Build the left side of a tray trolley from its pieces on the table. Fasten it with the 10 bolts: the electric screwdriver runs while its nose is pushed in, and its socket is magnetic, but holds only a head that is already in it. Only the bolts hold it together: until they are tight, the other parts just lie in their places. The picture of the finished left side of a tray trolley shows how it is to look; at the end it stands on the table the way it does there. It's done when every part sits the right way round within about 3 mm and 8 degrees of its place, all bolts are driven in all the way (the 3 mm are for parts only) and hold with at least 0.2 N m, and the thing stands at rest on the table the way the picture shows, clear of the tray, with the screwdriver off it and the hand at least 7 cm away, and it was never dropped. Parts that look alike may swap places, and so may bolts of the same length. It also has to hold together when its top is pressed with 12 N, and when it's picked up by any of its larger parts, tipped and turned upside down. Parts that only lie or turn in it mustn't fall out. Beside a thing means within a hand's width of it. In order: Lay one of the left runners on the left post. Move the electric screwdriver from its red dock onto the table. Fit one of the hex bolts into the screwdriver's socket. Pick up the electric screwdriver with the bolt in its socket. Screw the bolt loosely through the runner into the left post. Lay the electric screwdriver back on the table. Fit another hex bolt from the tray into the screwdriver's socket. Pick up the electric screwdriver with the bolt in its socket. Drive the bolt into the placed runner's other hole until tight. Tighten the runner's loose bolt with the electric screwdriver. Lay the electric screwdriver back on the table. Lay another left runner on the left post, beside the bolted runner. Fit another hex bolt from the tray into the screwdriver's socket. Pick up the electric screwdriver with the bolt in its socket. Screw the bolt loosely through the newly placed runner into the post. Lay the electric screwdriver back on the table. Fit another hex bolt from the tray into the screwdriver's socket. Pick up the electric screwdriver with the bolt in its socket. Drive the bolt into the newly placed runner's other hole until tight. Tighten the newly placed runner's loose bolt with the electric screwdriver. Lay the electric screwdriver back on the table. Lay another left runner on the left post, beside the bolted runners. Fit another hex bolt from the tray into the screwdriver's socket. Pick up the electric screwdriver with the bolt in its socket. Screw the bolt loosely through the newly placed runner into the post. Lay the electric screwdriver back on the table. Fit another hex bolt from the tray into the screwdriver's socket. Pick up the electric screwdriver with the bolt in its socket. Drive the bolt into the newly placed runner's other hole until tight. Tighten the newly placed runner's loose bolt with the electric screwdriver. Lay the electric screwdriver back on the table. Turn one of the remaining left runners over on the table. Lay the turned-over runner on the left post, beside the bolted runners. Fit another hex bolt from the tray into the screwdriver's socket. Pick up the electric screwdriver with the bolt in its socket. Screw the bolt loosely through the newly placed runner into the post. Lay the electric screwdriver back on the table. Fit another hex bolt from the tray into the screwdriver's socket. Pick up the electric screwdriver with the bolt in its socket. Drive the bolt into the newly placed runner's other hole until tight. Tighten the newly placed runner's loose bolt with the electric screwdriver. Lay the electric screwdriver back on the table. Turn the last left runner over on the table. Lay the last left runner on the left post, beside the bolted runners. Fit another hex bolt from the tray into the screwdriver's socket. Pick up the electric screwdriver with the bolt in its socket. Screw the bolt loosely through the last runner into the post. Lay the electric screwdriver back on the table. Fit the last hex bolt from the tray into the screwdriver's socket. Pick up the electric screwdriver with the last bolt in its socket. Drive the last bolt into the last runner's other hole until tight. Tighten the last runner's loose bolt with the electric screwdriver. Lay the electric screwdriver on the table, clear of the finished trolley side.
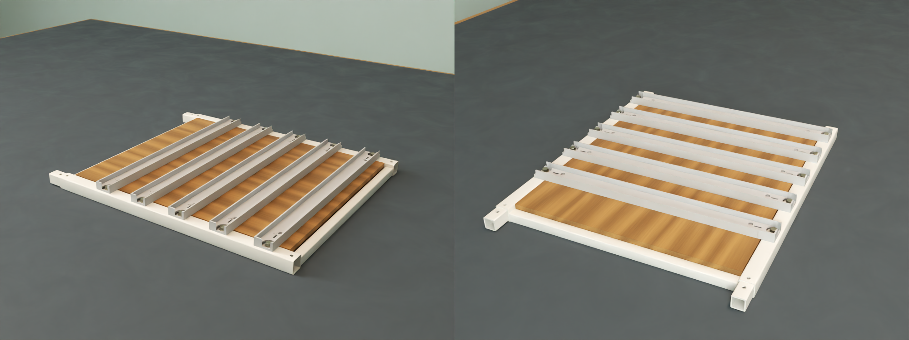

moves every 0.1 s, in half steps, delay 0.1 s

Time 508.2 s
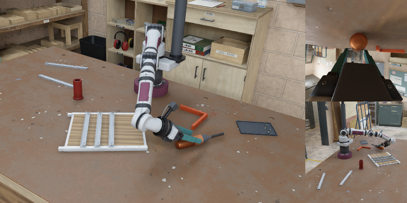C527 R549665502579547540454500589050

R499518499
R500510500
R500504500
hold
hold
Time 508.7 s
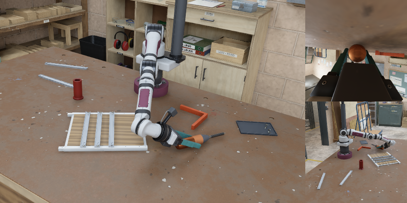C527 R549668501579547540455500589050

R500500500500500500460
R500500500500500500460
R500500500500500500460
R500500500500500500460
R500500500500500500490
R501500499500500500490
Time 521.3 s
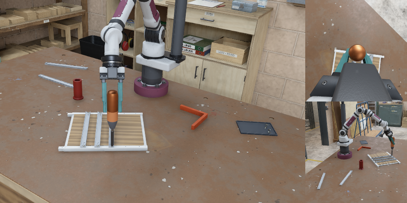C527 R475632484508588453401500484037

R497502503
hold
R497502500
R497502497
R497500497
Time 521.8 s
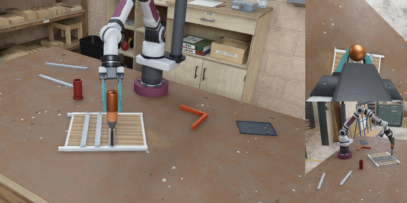C527 R474632484508588454401501484037

R498500496
R501500496
hold
R503500497
R504500498
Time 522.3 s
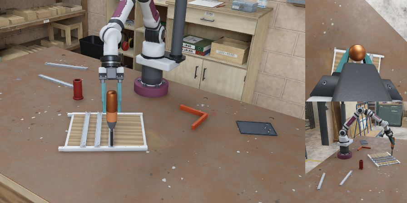C527 R474632484508589455401500484037

hold
R504500501
R501500501
R499500501
R497500500
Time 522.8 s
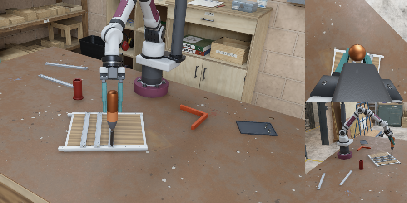C527 R474632484507588454401500484037

hold
R499502499
hold
hold
hold
hold
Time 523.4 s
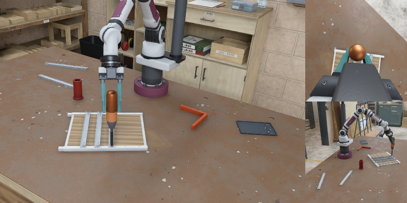C527 R474632484508588454401501484037

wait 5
R499498501
R499494501
R500488500
R500484500
R500484500
R499488499
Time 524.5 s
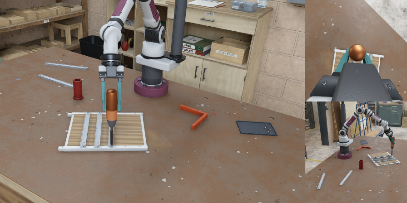C527 R474630484508588454401500484037

hold
R500496500
hold
hold
hold
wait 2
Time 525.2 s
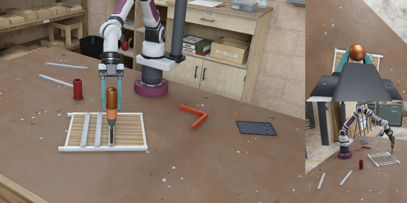C527 R474629484508588454401500484037

hold
hold
hold
hold
hold
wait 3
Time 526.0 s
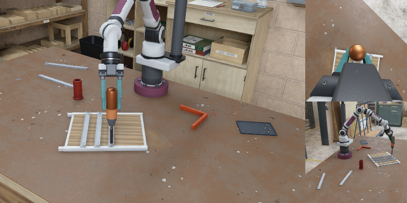C527 R474629484508588454401500484037

hold
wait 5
R500500500
R501504499
R501504499
R500502500
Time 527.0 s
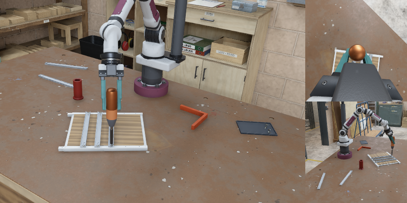C527 R474630484508588454401500484037

R500502500
R500504500
R500498500
hold
hold
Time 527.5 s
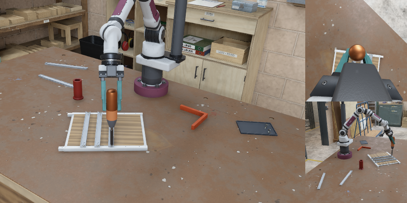C527 R474630484508588454401500484037

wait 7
R499500501
hold
R500498500
R500498500
hold
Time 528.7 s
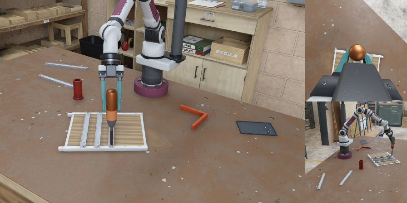C527 R474630484508588454401500484037

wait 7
R500494500
R500492500
R500490500
R500490500
hold
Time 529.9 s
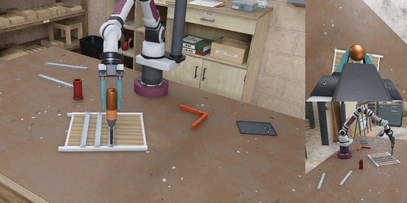C527 R474629484508588454401500484037

hold
hold
hold
hold
hold
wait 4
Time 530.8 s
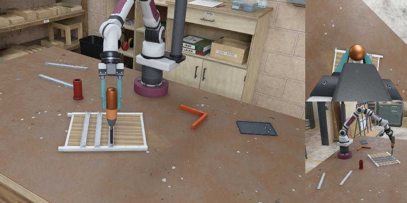C527 R474628484508588454401500484037

hold
hold
hold
hold
hold
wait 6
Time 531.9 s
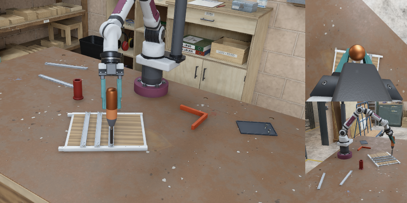C527 R474628484508588454401500484037

R500502500
R500506500
R500506500
R500502500
R500498500
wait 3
